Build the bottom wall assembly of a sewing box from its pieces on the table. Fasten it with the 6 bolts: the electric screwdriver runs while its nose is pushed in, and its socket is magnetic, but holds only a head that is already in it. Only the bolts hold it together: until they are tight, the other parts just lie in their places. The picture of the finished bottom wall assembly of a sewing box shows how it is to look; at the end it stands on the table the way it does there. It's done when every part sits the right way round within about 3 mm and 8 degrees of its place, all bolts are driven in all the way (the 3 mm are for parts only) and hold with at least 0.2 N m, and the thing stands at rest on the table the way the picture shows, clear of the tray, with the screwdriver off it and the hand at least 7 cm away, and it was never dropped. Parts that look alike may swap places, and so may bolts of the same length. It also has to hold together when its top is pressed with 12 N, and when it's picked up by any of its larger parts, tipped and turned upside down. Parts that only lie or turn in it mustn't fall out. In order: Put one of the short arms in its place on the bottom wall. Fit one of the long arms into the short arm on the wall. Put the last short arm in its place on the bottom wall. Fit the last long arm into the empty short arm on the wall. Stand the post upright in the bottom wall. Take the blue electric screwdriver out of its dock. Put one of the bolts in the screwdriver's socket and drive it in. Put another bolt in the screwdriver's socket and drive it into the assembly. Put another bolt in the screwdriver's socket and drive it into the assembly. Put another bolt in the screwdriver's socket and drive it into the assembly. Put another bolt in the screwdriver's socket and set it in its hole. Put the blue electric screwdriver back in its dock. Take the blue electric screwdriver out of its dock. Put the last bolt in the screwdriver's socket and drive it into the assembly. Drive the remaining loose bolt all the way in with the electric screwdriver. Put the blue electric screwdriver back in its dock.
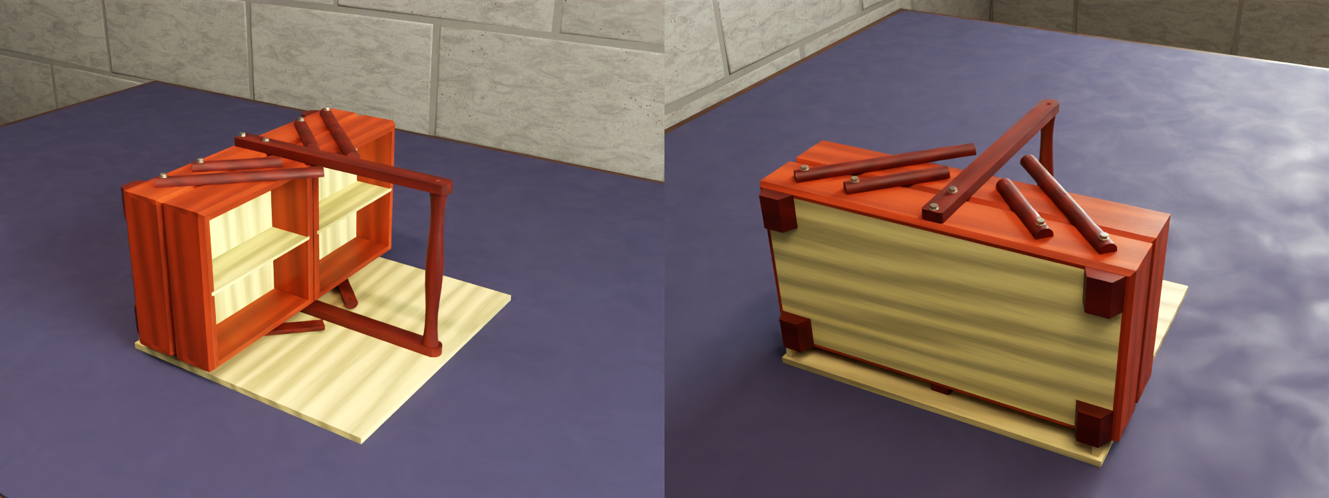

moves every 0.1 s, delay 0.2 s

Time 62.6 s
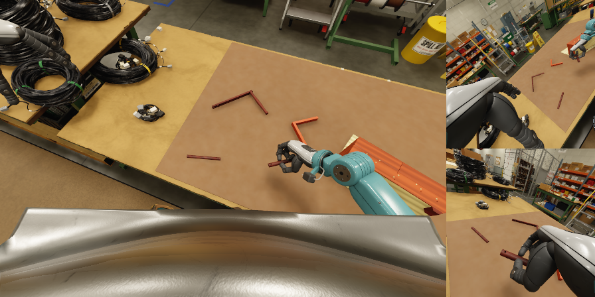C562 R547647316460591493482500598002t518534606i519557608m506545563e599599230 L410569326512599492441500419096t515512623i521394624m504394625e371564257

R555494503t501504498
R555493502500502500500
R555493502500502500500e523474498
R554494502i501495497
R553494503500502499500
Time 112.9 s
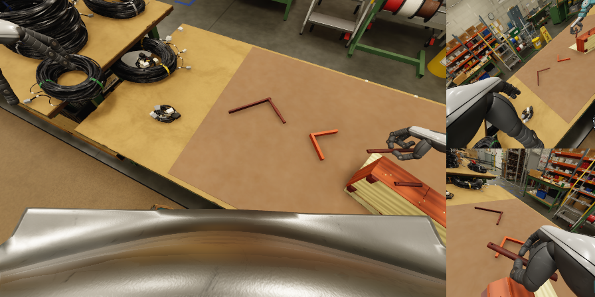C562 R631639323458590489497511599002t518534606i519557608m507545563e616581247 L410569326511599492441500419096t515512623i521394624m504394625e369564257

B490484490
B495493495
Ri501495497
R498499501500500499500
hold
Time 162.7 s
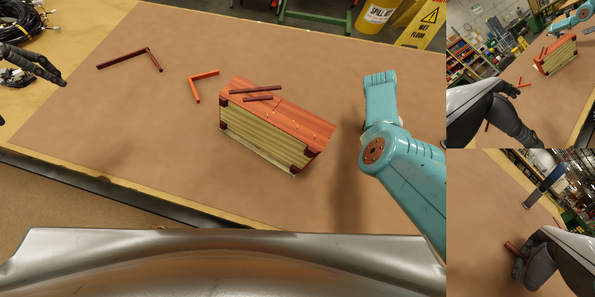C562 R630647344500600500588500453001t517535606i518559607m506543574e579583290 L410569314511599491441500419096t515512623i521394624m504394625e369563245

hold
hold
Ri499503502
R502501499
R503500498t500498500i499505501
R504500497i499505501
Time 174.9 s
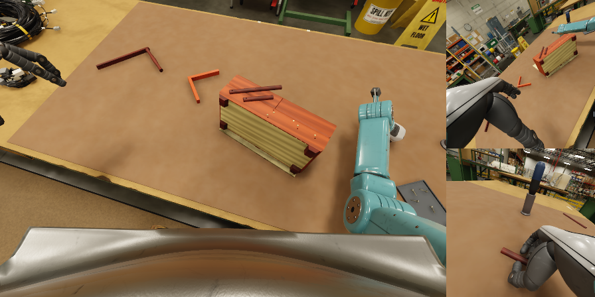C562 R633647344518590539591500459008t518530606i518563608m506543574e575602267 L410569313511599491441500419096t515512623i521394624m504394625e369563245

Rt499502501
R500505500t499503501i500496501
Rt499503501i500496501
Rt499504500i500495500
Rt499499500i500499500
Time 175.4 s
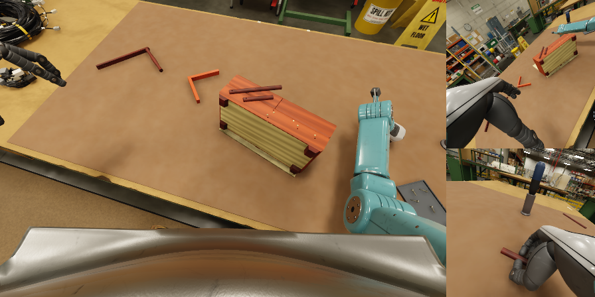C562 R633647344518590539591500459003t518533606i518558608m506543574e575602268 L410568313511599491441500419096t515512623i521394624m504394625e369563245

Rt500502498i501498498
Rt500504497i501496497m501500497
hold
Rm500500497
Rm500500497
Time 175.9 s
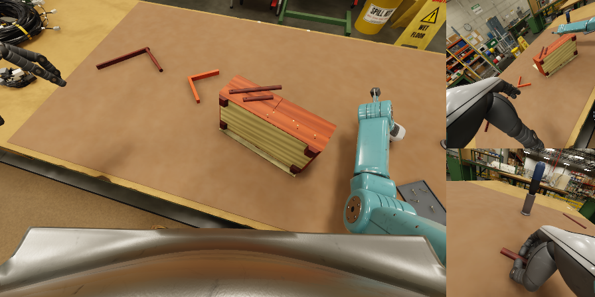C562 R633647344518590539591500459002t519534606i519558607m506543572e575602268 L410568313511599491441500419096t515512623i521394624m504394625e369563245

Rm500500497
Rm500500497
Rm500500497
Rm500500497
R500504499m500500497
R501496499e504500498
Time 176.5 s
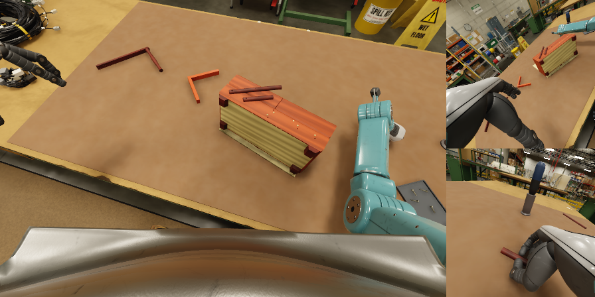C562 R633647344518590539591499459002t519534606i519558607m506543566e575602268 L410568313511599491441500419096t515512623i521394624m504394625e369563245

R501487500m500501498e509499496
R500474501500497500500t499504498i501495498
R498466501500495500500m500501499
R497458502501492500500m500501499
R497451504501490500500
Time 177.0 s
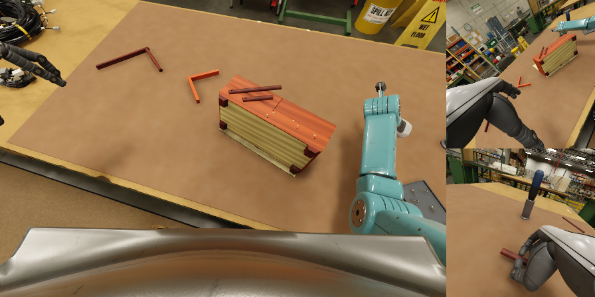C562 R633638344516590539593500462002t518534606i519558608m506544563e578602266 L410568313511599491441500419096t515512623i521394624m504394625e369563245

R497448504501489500500
R497447504501489500500
R496448503501489500500
R494450504501488500500
R490456507501486500500
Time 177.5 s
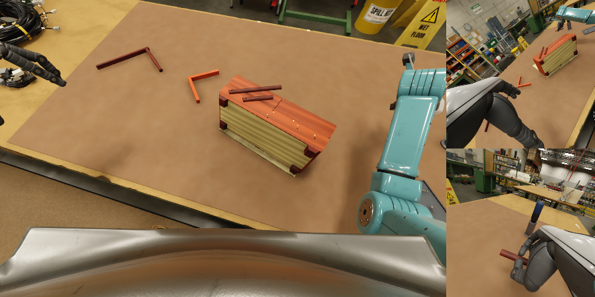C562 R631613346510590543598500478002t518534606i519558608m506545562e580601266 L410568313511599491441500419096t515512623i521394624m504394625e369563245

R486464510501485500500t501504498
R481472513501484500500
R477478516502482500500
R477484517502482501500
R479490516502483501500
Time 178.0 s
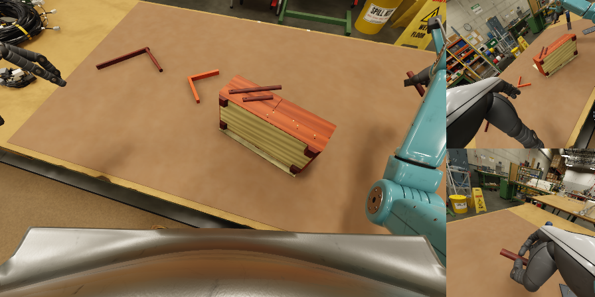C562 R623594351498589546600500505002t518534606i519558608m506545562e584597271 L410568313511599491441500419096t515512623i521394624m504394625e369563245

R484495513501487500500
R489498509501491500500
R494500505501495501500
hold
hold
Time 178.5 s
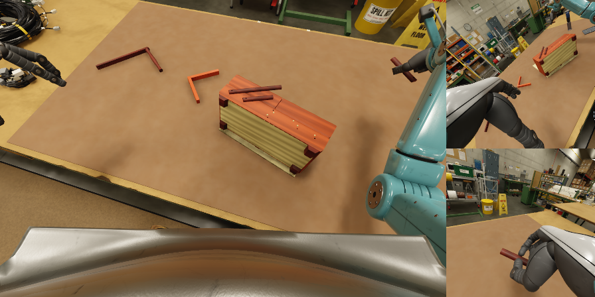C562 R614590357487588546596500529002t518534606i519557608m506545562e584595274 L410568313511599491441500419096t515512623i521394624m504394625e369563245

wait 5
B500501500
B499506499
B497515496
B495526493
B493536492
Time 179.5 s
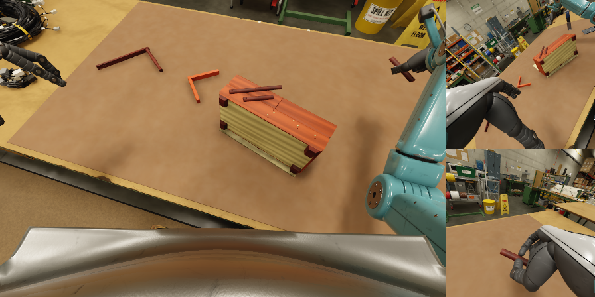C562 R614590357485587546596500529002t518534606i519557608m506545562e584595273 L410568313511599491441500419096t515512623i521394624m504394625e369563245

B491545490
B490552488
B490557486
B489561485
B488564485
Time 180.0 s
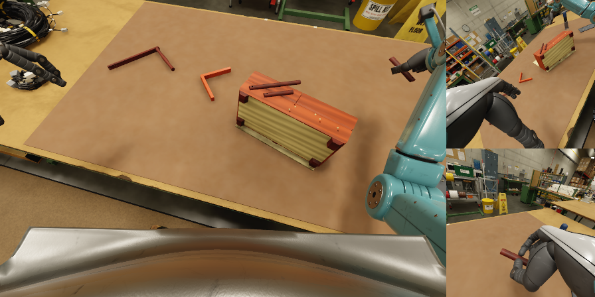C562 R614590357485587546596500529002t518534606i519557608m506545562e584595273 L410568313511599491441500419096t515512623i521394624m504394625e369563245

B488565485
B488564485
B489562485
B489558486
B490552487
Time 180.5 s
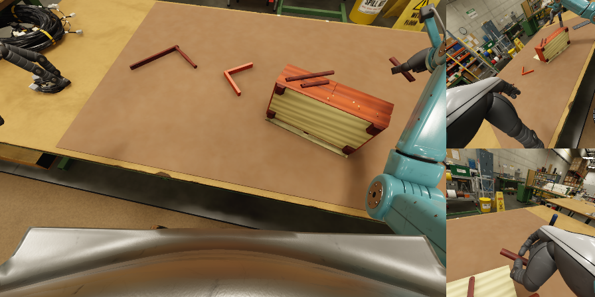C562 R614590357486587546596500529002t518534606i519557608m506545562e581595272 L410569313511599491441500419096t515512623i521394624m504394625e366563246

B492545489
B493537491
B494528494
B496519496
hold
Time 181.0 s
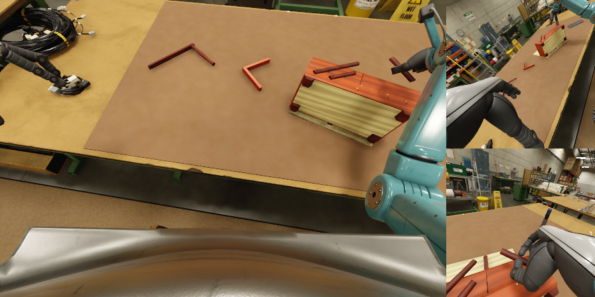C562 R614590357486587546596500529002t518534606i519557608m506545562e584595273 L410569313511599491441500419096t515512623i521394624m504394625e369563245

hold
hold
hold
hold
hold
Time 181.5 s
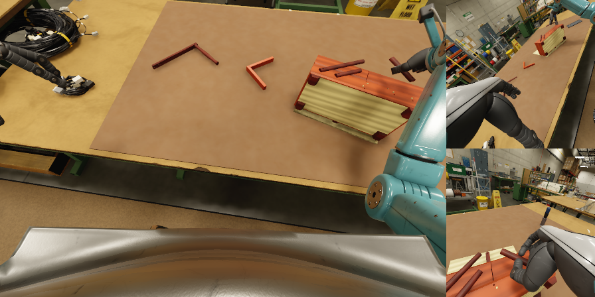C562 R614590357485587546596500529002t518534606i519557608m506545562e584595273 L410568313511599491441500419096t515512623i521394624m504394625e369563245

hold
hold
hold
hold
hold
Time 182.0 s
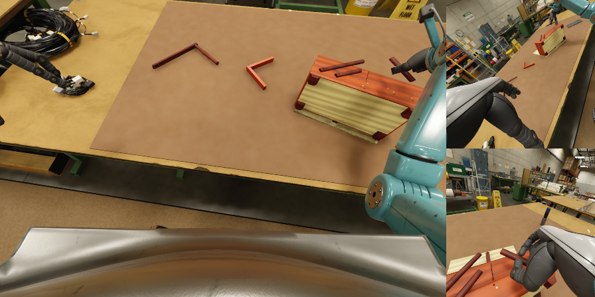C562 R614590357486587546596500529002t518534606i519557608m506545562e584595273 L410568313511599491441500419096t515512623i521394624m504394625e369563245

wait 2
Rt501504498
hold
R500502500
R501507500
R502514499
R503519500
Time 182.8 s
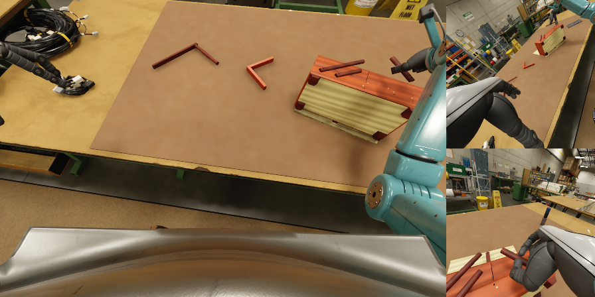C562 R614590357486587546596500529002t519534606i519557608m506545562e584596273 L410568313511599491441500419096t515512623i521394624m504394625e369563245

R503521500
R503518500
R502512500
R501506500
hold
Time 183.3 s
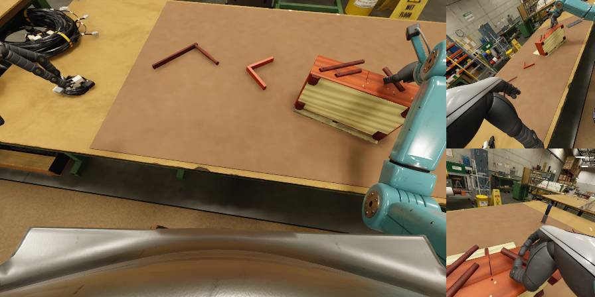C562 R615600357486588546596500529002t519534606i519557608m506545562e583599269 L410568313511599491441500419096t515512623i521394624m504394625e369563245

hold
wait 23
R499503500500499500500
R499507501500497500500
R499509501
R500507501
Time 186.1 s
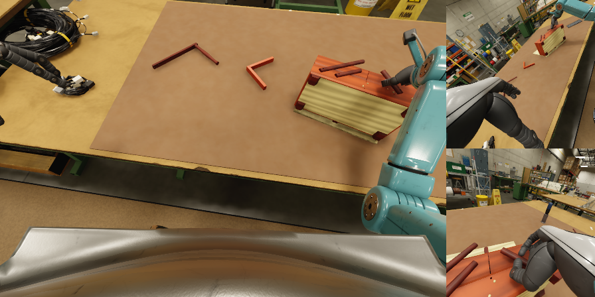C562 R615601357485587546595500530002t519534606i519557608m506545562e583599268 L410568313511599491441500419096t515512623i521394624m504394625e369563245

R500504500
hold
R500500500
hold
hold
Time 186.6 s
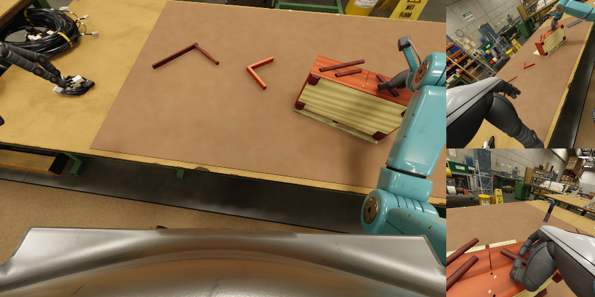C562 R615604358484587546595500532002t519534606i519557608m506545562e582600267 L410568313511599491441500419096t515512623i521394624m504394625e369563245

hold
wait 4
R500501500
hold
hold
R500501500
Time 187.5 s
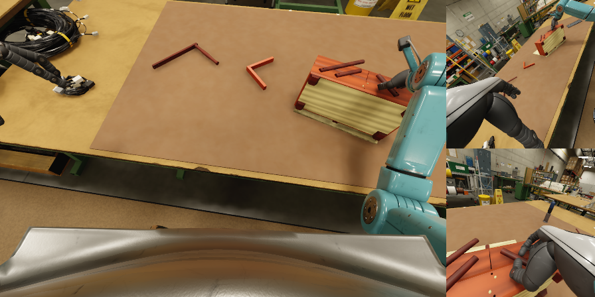C562 R615604358484587546595500532002t519534606i519557608m506545562e582600267 L410568313511599491441500419096t515512623i521394624m504394625e369563245

R500502500t500505498i501494497
hold
hold
hold
hold
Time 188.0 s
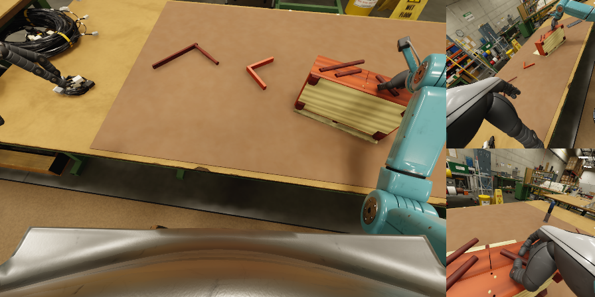C562 R615604358484587546595500532002t519534606i519557608m506545562e582600267 L410568313511599491441500419096t515512623i521394624m504394625e369563245

hold
Re492501503
hold
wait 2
Rt500503499i500496498
Rt500501500i500499500
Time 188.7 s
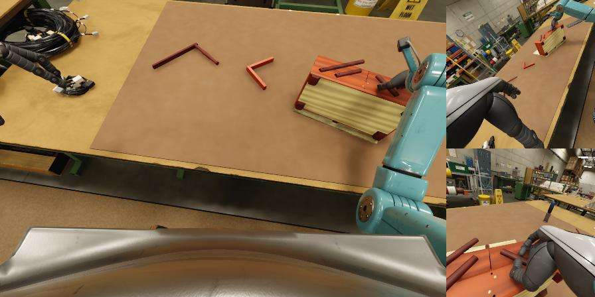C562 R615604358484587546595500532002t519534606i519557608m506545562e580600267 L410569313511599491441500419096t515512623i521394624m504394625e369563245

Rt500499500i500501500
Rt500498500i500502500
Rt500497500i500503500
Rt500497500i500503500
Rt500497500i500503500
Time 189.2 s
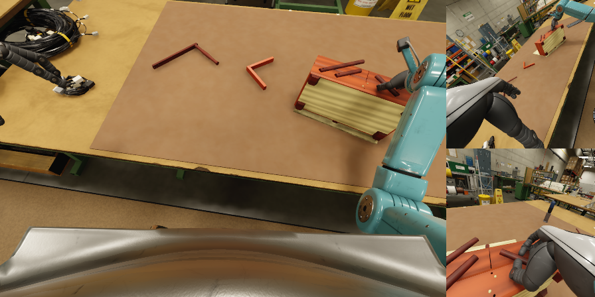C562 R615605358484587546595500532004t519533606i519558608m506545562e580600267 L410569313511599491441500419096t515512623i521394624m504394625e369563245

Rm500500501
Rt499496500i499504500m500499502
R500499500m500499506
R500496500t498496500i499504500m500498507
R500492500t499499500m500499507
R502488499t499501500i499502500m500500505
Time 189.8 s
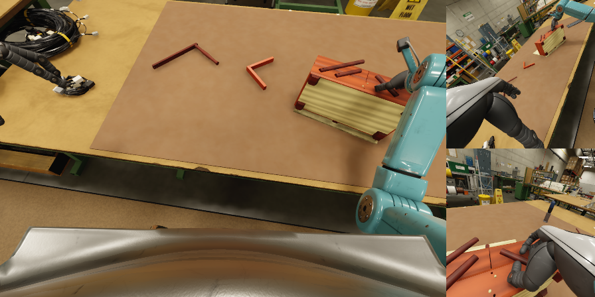C562 R615604358484587546595500532012t518527606i518564608m506544565e580600267 L410569313511599491441500419096t515512623i521394624m504394625e369563245

R506483497m500501504
R512480493
R520481488500501500500
R526484483
R528489482499501499500
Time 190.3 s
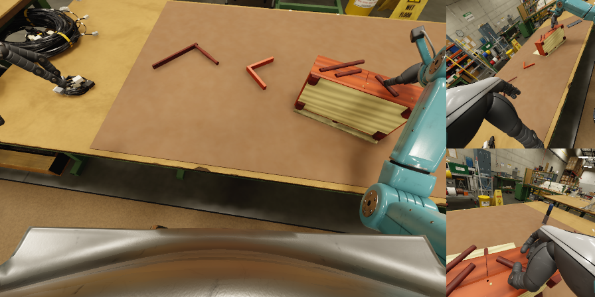C562 R619596356485587546595500532013t517527606i517567608m506544574e584598270 L410569313511599491441500419096t515512623i521394624m504394625e369563245

R525493483499501499500
R518497488
R510499494500501500500
R504500498
hold
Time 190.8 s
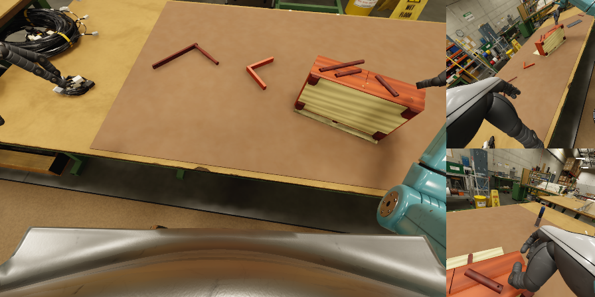C562 R631592348486588546595500530013t517527606i517567608m506544574e590596267 L410569313511599491441500419096t515512623i521394624m504394625e369563245

hold
hold
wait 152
B500496500
B500489499
B501481498
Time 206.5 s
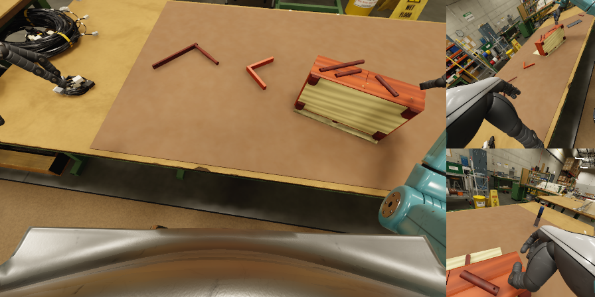C562 R631592348486588546596500530013t517527606i517567608m506544574e590596267 L410569313511599491441500419096t515512623i521394624m504394625e369563245

B501473498
B501466498
B501460497
B501454496
B501449496
